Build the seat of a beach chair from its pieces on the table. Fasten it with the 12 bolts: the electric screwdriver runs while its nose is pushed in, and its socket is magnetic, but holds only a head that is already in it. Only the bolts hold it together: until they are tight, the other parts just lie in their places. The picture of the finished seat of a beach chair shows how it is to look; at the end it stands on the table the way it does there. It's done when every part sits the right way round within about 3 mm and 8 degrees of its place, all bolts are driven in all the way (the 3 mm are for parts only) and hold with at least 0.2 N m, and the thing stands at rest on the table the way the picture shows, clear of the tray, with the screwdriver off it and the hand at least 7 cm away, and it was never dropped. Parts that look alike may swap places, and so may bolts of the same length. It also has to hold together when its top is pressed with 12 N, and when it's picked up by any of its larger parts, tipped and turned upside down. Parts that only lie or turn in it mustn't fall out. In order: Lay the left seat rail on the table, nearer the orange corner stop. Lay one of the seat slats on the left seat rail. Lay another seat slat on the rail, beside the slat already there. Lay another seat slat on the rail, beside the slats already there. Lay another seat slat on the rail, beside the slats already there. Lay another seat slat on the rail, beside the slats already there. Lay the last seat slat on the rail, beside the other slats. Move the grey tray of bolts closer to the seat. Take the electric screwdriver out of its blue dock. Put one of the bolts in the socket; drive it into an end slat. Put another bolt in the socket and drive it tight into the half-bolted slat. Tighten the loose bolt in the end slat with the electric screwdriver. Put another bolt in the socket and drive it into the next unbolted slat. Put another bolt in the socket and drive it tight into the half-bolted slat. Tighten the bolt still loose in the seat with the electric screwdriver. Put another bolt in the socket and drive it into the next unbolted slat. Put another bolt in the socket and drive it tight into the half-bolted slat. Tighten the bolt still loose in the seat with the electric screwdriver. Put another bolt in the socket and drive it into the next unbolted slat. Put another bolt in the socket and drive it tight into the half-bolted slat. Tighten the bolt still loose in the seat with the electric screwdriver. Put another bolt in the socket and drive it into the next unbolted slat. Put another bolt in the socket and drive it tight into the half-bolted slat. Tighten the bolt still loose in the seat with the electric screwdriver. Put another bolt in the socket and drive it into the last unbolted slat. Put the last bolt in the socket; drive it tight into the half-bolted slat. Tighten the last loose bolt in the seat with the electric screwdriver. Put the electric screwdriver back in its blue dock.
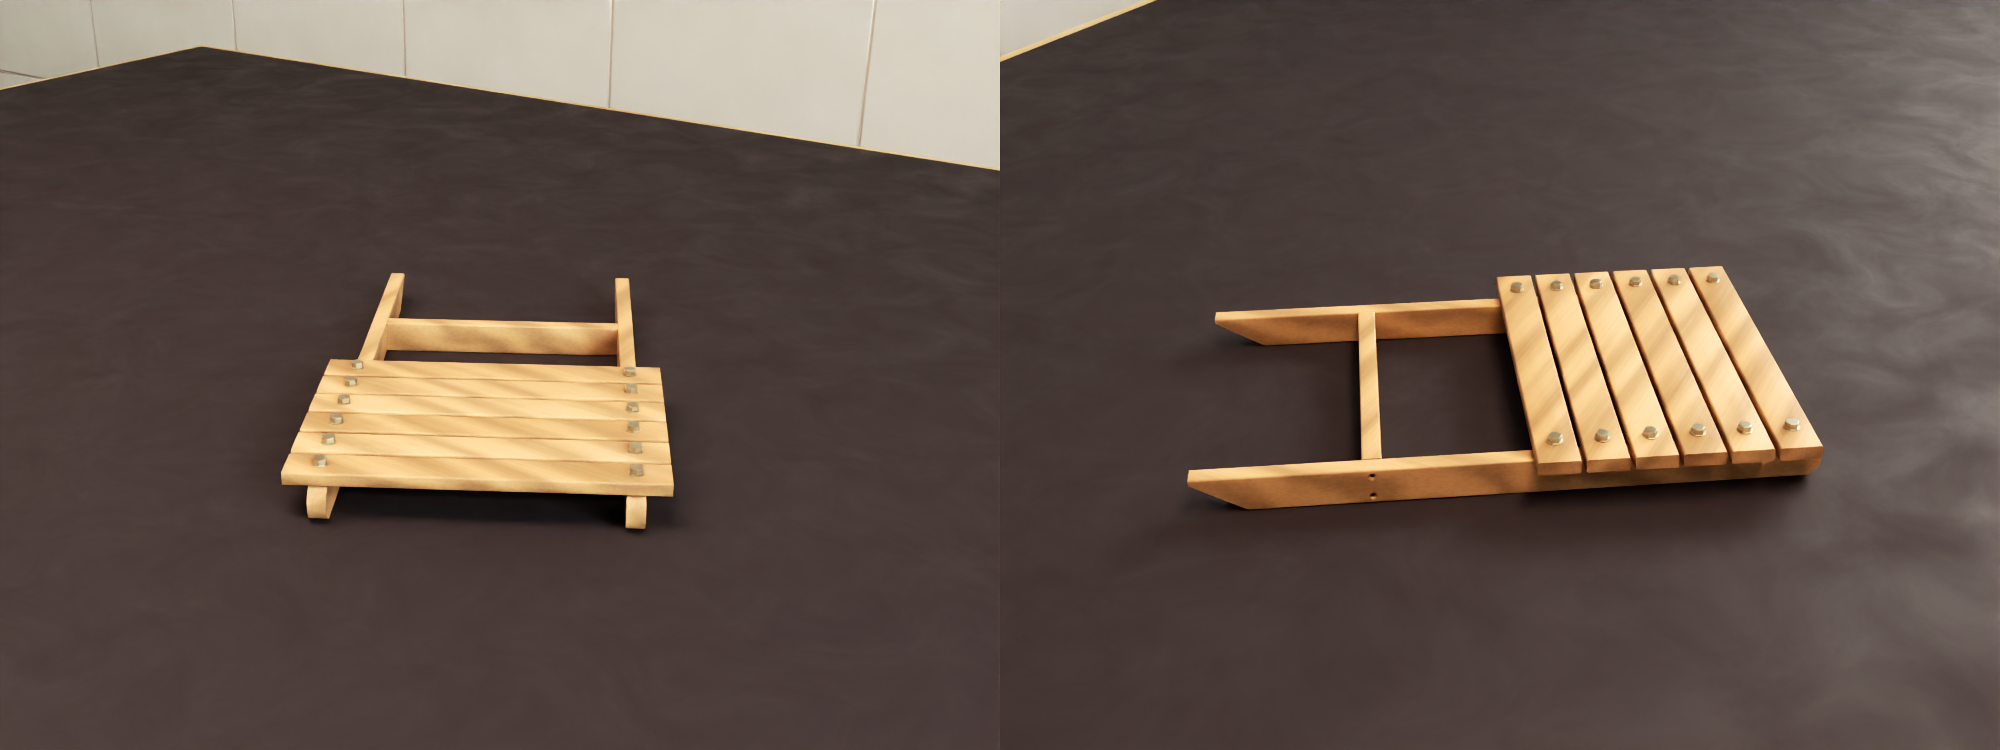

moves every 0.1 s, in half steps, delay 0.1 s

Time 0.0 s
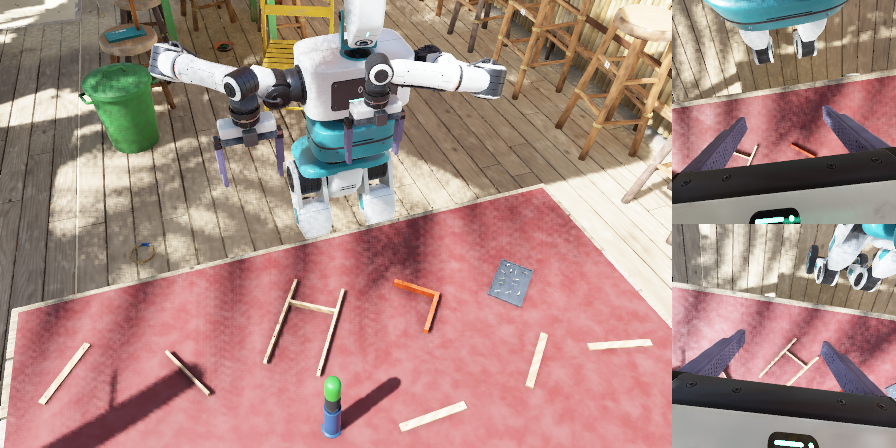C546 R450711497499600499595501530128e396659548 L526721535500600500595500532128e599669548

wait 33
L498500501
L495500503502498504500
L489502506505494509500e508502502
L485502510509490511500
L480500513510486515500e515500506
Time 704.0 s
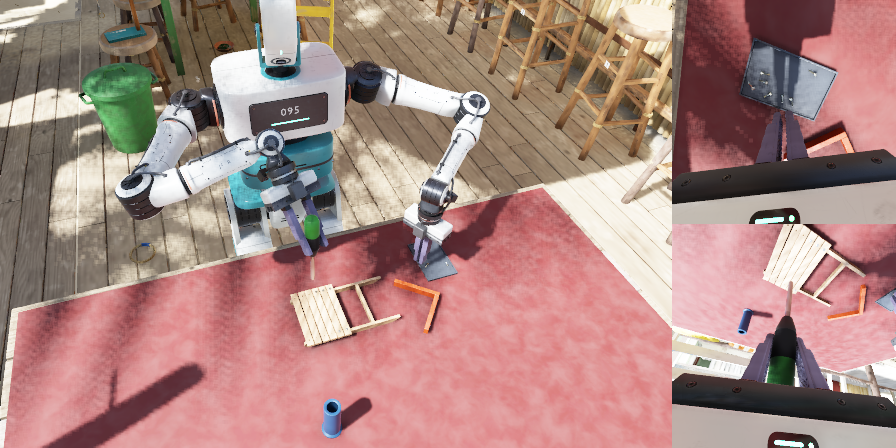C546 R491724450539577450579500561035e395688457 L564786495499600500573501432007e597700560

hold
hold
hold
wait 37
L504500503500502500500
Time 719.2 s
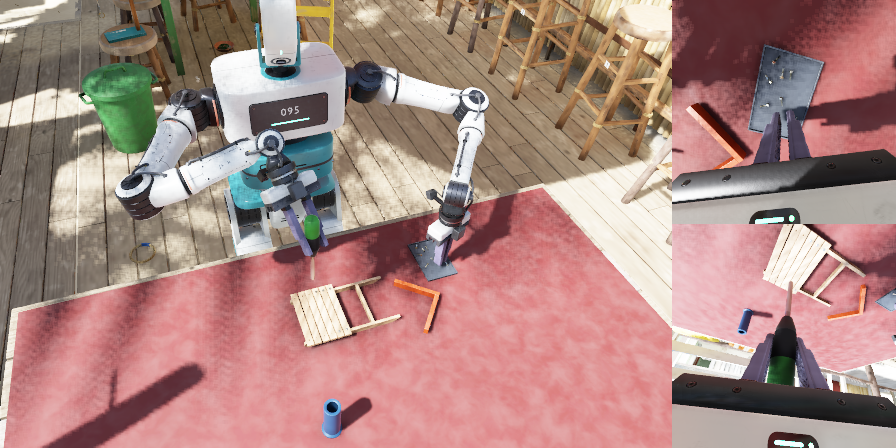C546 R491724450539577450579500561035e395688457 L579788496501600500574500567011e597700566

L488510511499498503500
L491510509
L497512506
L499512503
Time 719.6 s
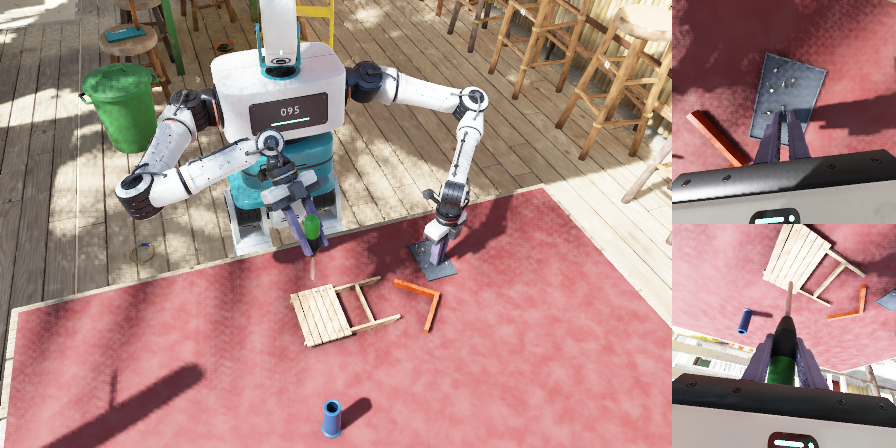C546 R491724450539577450579500561035e395688457 L577790498500600499574501568011e597701568

L500512500
L499510498
hold
L500502500500500500489
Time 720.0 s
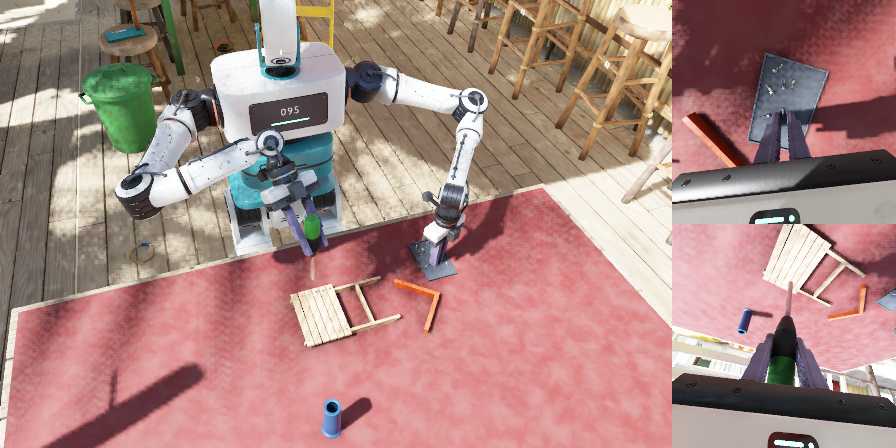C546 R491724450539577450579500561035e395688457 L577792499500600499574501568011e597701567

hold
hold
hold
hold
hold
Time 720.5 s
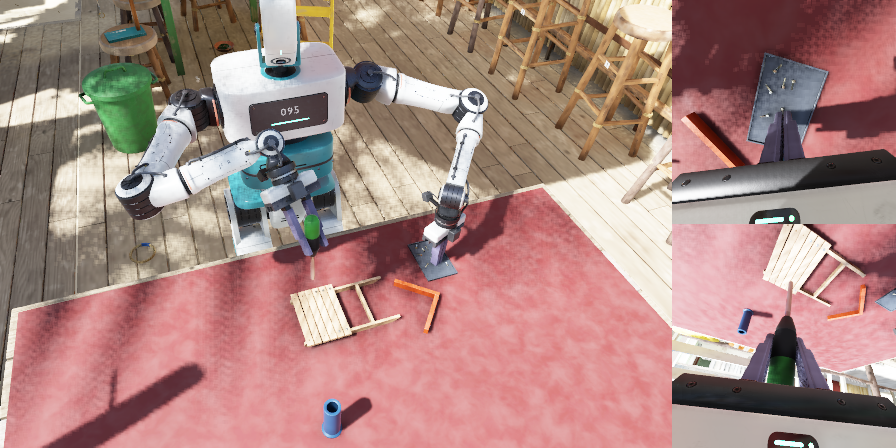C546 R491724450539577450579500561035e395688457 L577792499500600500573500568002e597701567

L499498498
L498488501
L492474498497496504500
L478462489494488510500
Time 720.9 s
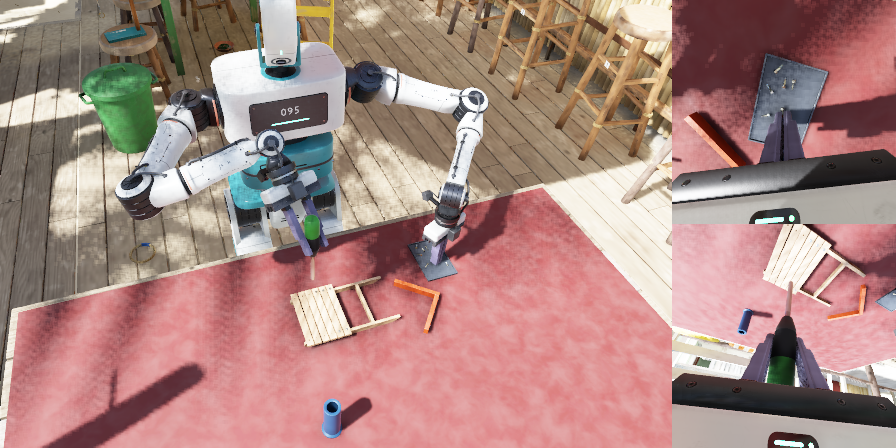C546 R491724450539577450579500561035e395688457 L577790499499600499573501568002e597701568

L454462475489476522500e503484510
R503498501 L429472462484462536500
R509500504 L410478453483452548500
R523502508 L402480451485448556500
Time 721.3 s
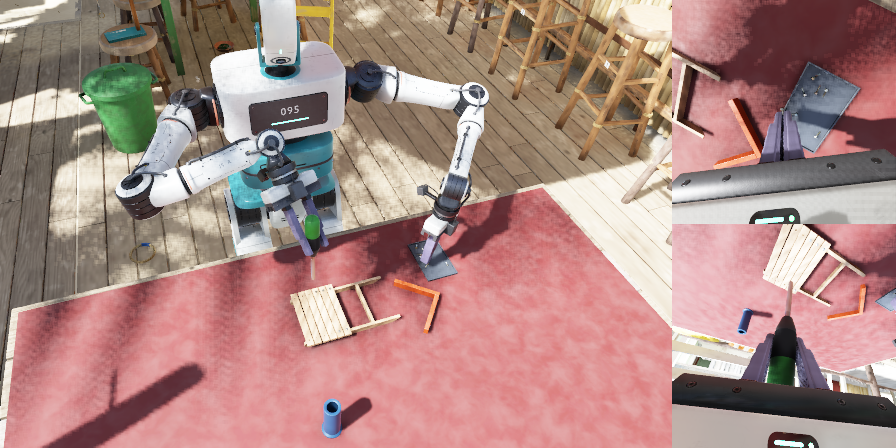C546 R492724450539577450579500561035e395688457 L565783492481597487554521582002e598699570

R539504513 L401478449488450561500
R555506517 L403478448492452564500
R563506520 L405476447497454565500
R563506520499500498500 L404476450501458568500
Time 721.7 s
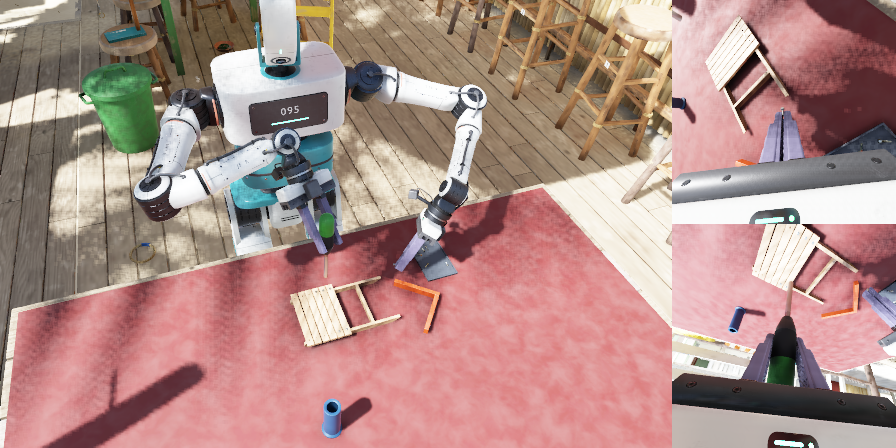C546 R501725453539577450579500561035e405688456 L544778481448579467505541591002e597701572

R555506517 L405474452504462569500e488544486
R539502513 L407474451507466571500
R523500508 L409474452510472572500
L411474455512478571500e454596487
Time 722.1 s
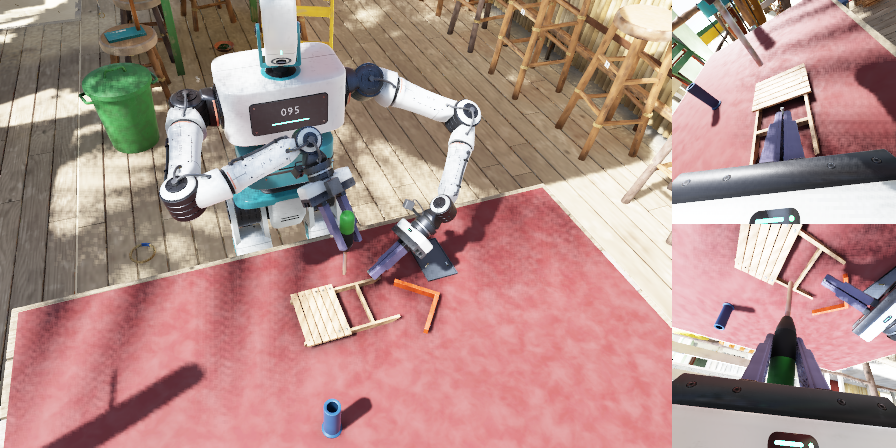C546 R512727457539577450579500561035e418689457 L524773469425546452461528588002e594712569

L424476462512484564500e442602493
R500498500 L444482474508490548500
R500498500498500501500 L466488484505494529500e462552501
hold
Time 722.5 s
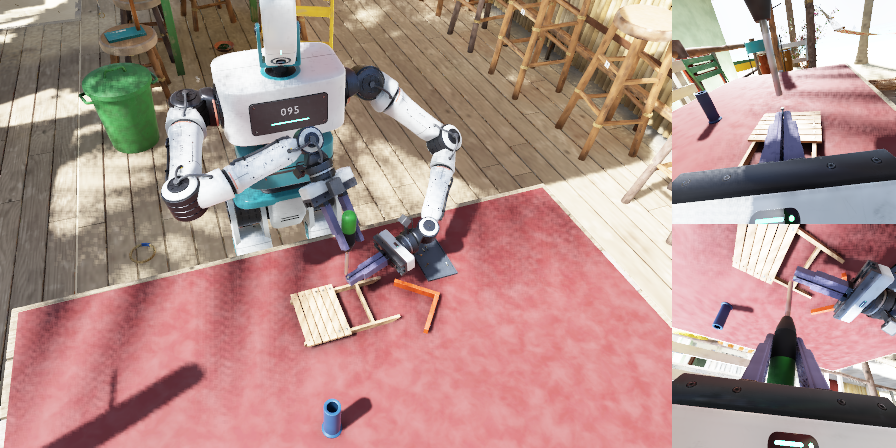C546 R512727457539577450579499561035e419689457 L510769462417516446446501584002e584731566

L497500499
L500500500500500500500
hold
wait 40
R501502502
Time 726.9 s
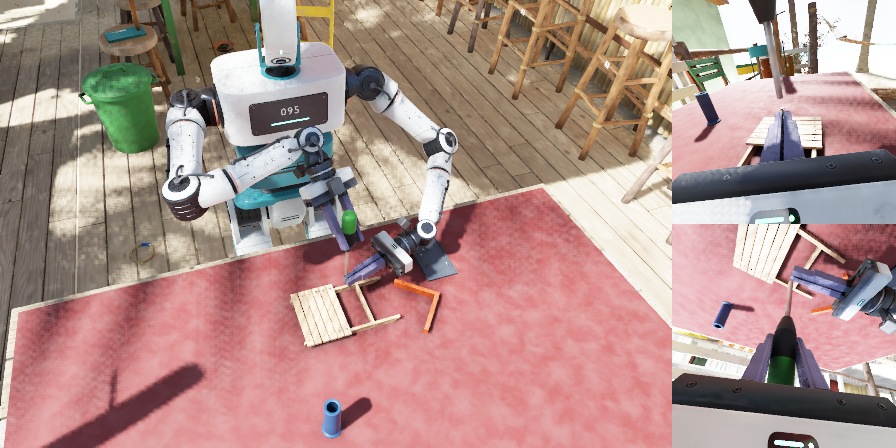C546 R512727457539577449579500561035e419689457 L509769461417514446445499583002e581734566

R501506502
R499510503
R499514503
R501512502
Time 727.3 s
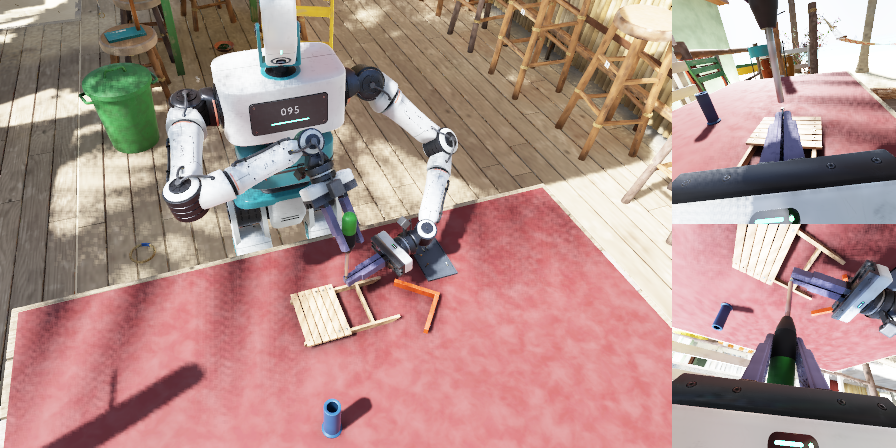C546 R513729457539577449579500561035e419690457 L509769461417514446445499583002e581734566

R501508502
R501506502
R500504500
hold
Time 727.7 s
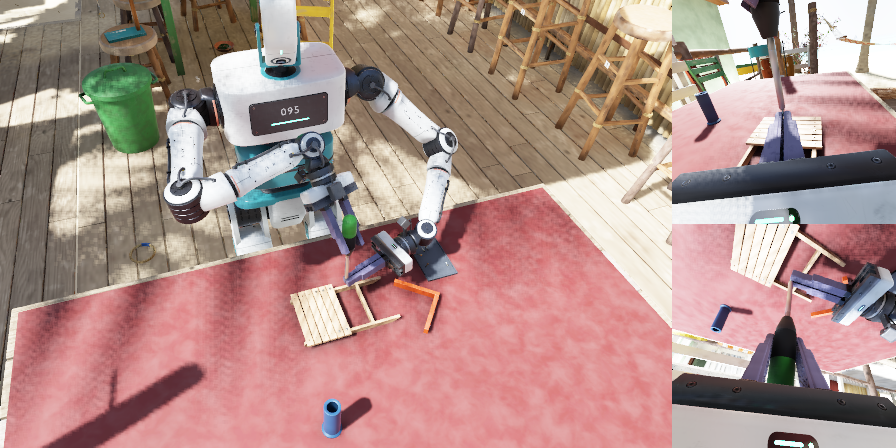C546 R513731457539577449579500561035e419691457 L509769461417514446445499583002e581734566

R498500501500496500500 L498498501500502500500e496506500
R501500502500486500500e477496496 L500498500500508500500
R502500504500474500500 L500498500500516500500e492508477
R502500504500470500500 L502498499500520500500
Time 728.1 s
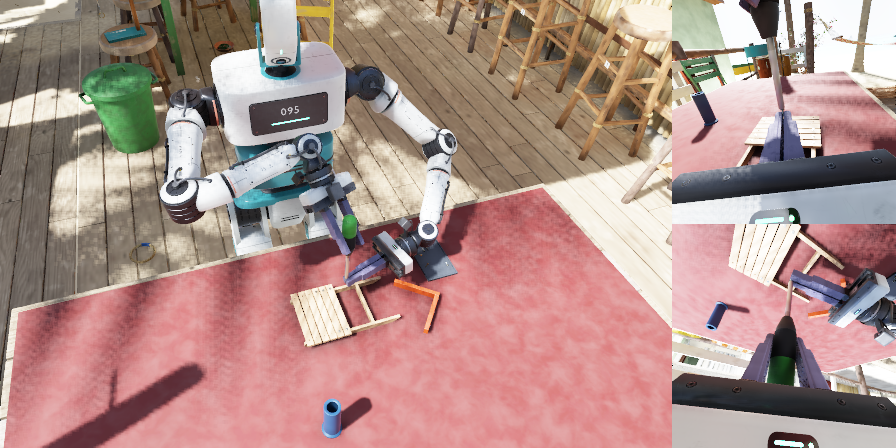C546 R513731457543577452574500567035e417691457 L509769461415514449449499586002e581735566

R503500505500468500500 L500498500500524500500
R503500505500468500500 L500498500498524501500
R503500505501468502500 L498498501500524500500
R503500505501468502500 L498498501500524500500
